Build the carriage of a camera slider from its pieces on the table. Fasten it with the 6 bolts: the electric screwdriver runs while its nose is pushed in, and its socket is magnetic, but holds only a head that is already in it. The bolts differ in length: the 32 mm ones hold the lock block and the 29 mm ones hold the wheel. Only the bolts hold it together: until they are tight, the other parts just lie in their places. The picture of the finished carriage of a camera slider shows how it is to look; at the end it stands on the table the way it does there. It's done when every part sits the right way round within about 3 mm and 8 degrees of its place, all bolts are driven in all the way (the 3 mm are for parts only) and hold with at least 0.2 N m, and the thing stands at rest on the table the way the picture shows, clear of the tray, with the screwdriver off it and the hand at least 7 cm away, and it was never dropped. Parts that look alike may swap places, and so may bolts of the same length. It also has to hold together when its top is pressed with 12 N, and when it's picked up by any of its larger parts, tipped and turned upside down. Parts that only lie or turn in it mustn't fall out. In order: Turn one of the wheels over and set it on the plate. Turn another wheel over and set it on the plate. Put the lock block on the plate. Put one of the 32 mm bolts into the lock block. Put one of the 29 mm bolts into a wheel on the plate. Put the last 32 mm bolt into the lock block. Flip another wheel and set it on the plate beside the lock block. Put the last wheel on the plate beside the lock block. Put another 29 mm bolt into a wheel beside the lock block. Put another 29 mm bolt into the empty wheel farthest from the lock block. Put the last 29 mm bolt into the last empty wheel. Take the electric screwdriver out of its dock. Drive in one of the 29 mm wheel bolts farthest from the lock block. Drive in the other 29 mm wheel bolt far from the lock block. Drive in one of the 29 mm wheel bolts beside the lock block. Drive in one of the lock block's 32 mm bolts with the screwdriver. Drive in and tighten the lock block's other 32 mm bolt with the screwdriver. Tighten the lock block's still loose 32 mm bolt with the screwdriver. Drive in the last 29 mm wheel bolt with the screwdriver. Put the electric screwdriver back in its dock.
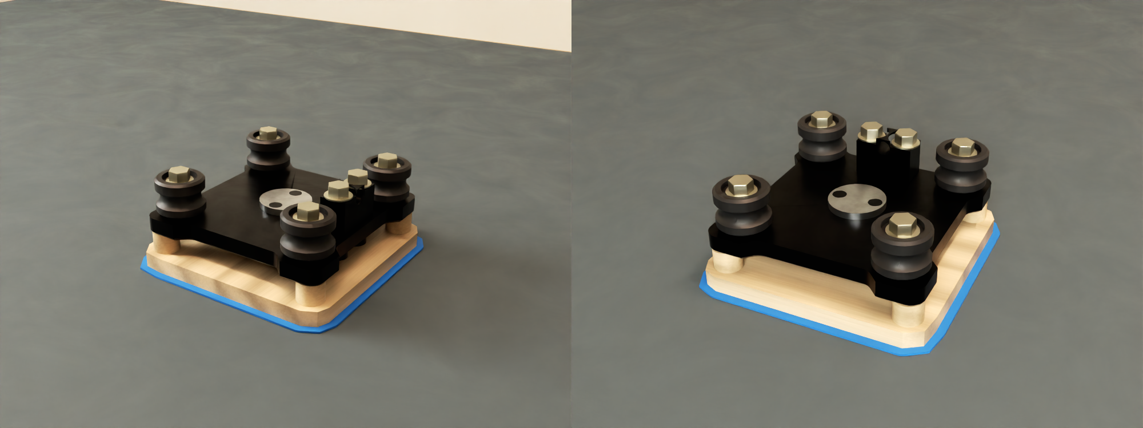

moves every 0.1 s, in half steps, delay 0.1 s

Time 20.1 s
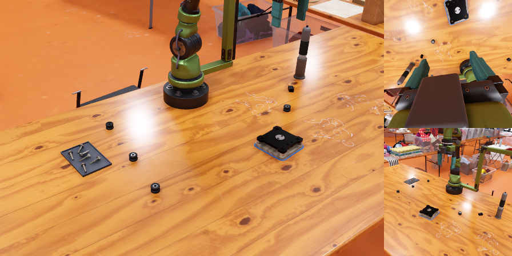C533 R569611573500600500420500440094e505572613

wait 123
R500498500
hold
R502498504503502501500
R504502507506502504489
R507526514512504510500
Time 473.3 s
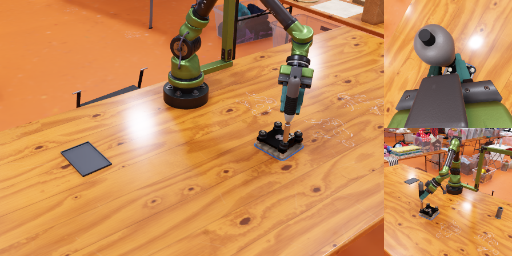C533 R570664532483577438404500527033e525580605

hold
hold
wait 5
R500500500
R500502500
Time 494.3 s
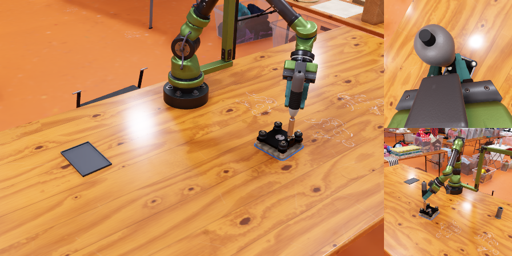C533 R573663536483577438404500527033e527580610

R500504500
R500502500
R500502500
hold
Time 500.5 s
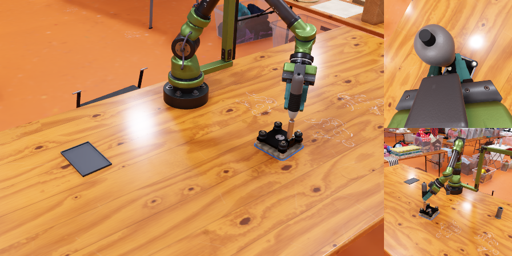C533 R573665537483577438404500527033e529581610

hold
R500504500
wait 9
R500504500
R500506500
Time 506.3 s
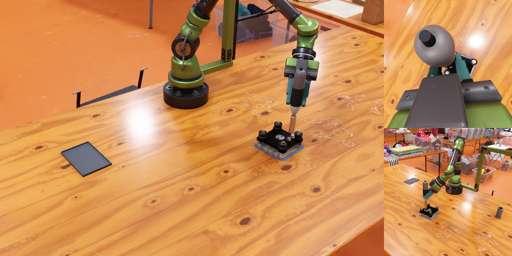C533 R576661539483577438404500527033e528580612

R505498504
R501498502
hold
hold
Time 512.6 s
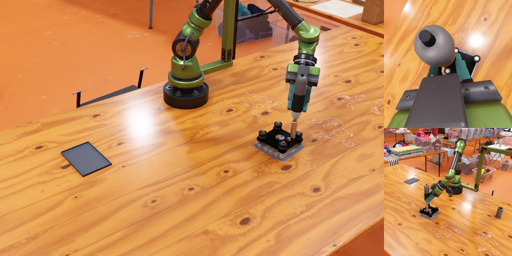C533 R576667540483577438404500527033e531582612

R504472503
R508476507
R513482512
R517488516
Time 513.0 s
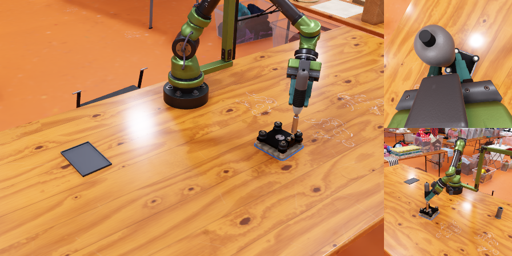C533 R578662541483577438404500527033e530581613

R520492517
R520494517
R513494512
R507496505
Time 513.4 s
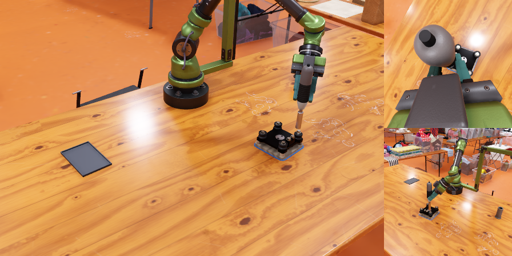C533 R581660544483577438404500527033e531582614

R504498503
hold
hold
hold
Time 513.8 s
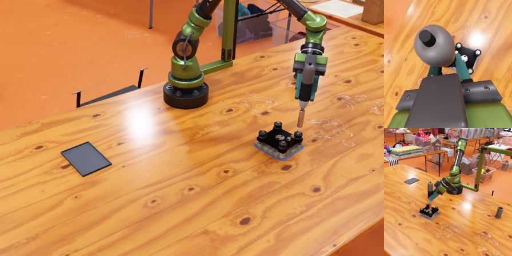C533 R582660545483577438404500527033e531582614

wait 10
R500500500
R500506500
R501512502
R501512502
R501506502
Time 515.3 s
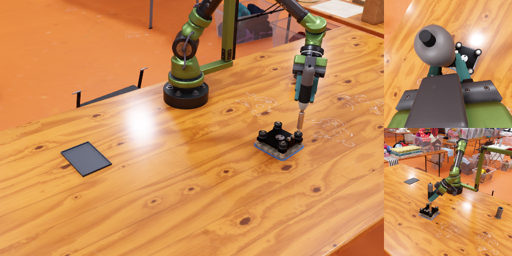C533 R582663545483577438404500527033e532582614

R500502500
R500502500
R500504500
R500504500
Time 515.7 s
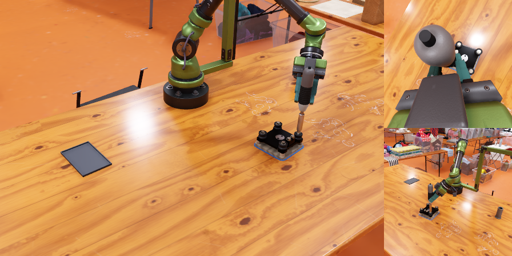C533 R582664545483577438404500527033e532582614

hold
hold
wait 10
R500502500
R500504500
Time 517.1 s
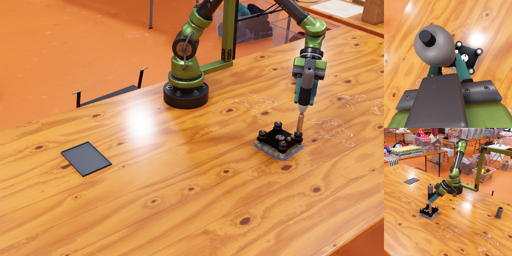C533 R582664545483577438404500527033e533583614

R500506500
hold
R500508500
R500508500
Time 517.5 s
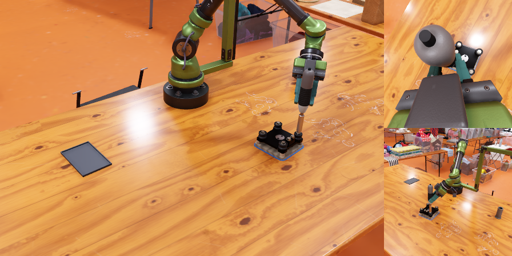C533 R582664545483576438404500527033e533583614

R500508500
R500508500
R500508500
hold
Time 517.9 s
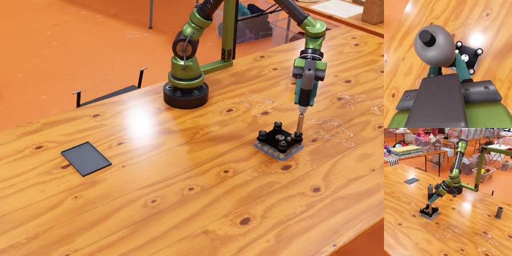C533 R582665545483576438404500527033e533583614

hold
hold
R500502500
hold
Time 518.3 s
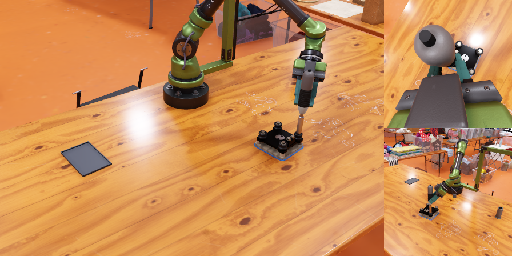C533 R582666545483576438404500527033e533583614

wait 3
R500504500
hold
R500506500
R500506500
R500506500
R500506500
hold
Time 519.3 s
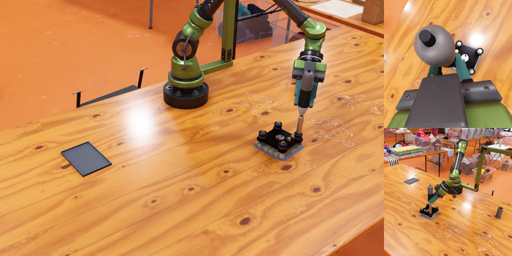C533 R582666545483576438404500527033e534583614

R500506500
hold
R500508500
hold
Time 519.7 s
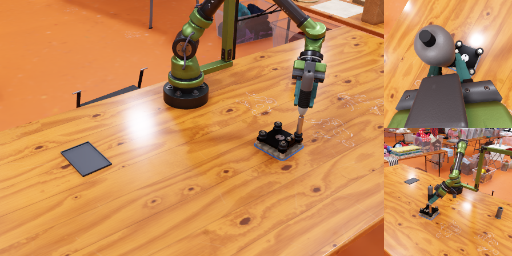C533 R582666545483576438404500527033e534583614

hold
R500506500
hold
R500506500
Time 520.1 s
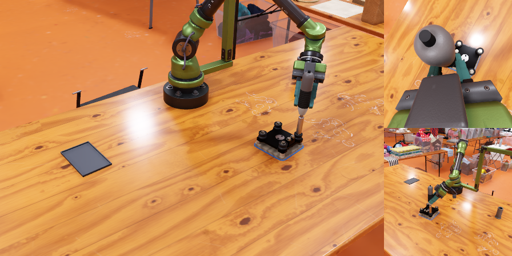C533 R582666545483576438404500527033e534583614

R500508500
hold
hold
hold
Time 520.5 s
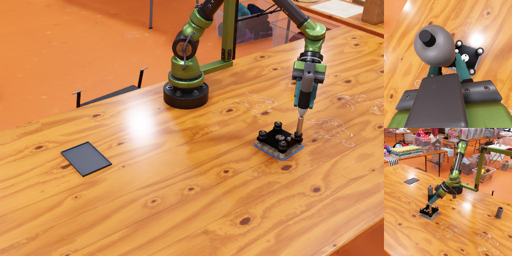C533 R582667545483576438404500527033e534584614

R500506500
hold
R500508500
hold
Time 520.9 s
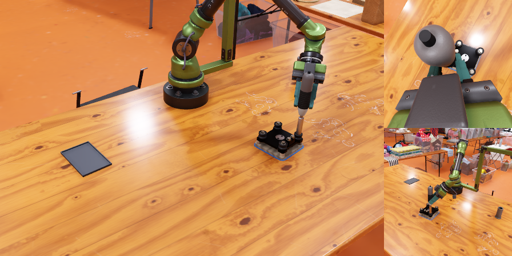C533 R582667545483576438404500527033e534584614

hold
R500506500
hold
R500508500
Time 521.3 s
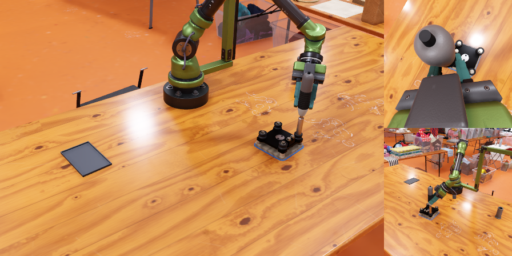C533 R582667545483576438404500527033e534584614

hold
hold
hold
hold
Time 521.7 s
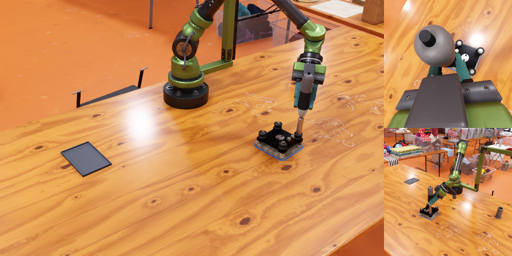C533 R582668545483576438403500526033e534584614

hold
hold
hold
Re506502508
hold
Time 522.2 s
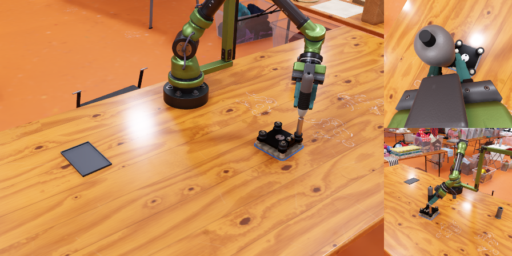C533 R582668545483576438404500527033e535584614

R500502500
R500498500
R500492500
R500484500
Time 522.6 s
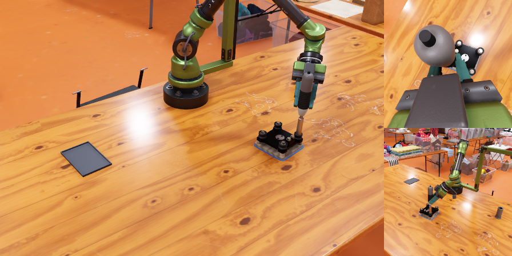C533 R582667545483576438404500527033e534584615

R500474500
R500468500
R500476500
R502484499
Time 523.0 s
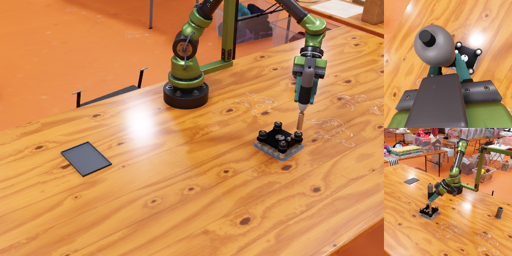C533 R582661545483577438404500527033e532582615

hold
R500496500
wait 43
R500496500
R502494504500498500500
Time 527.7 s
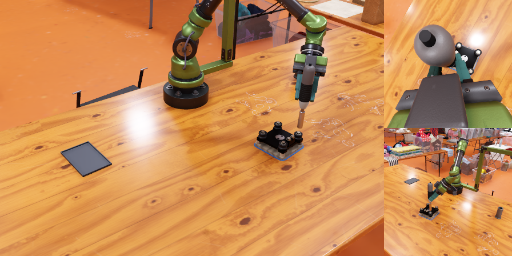C533 R582661545483577438404500527033e532582615

R509484513500494500500
R517474529500488500500
R528464551500480500500
R536464569500472500500
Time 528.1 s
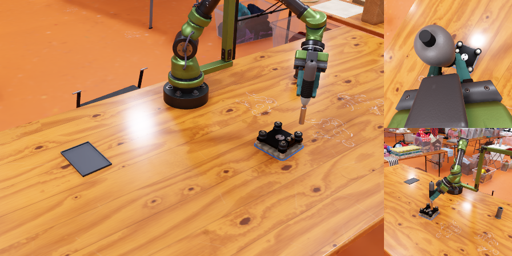C533 R586656551489577437402500517033e528580617

R542464582500468500500e464482514
R543470588500466500500
R541474589500466500500e471488506
R540478592500466500500
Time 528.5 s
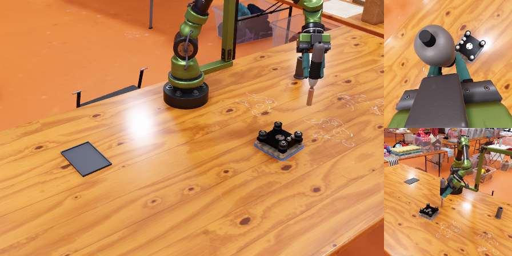C533 R595649570505577436400500491033e521576620

R536480592500466500500e478492505
R534482597500466500500
R529486595500466500500
R526490599500464500500e487496505
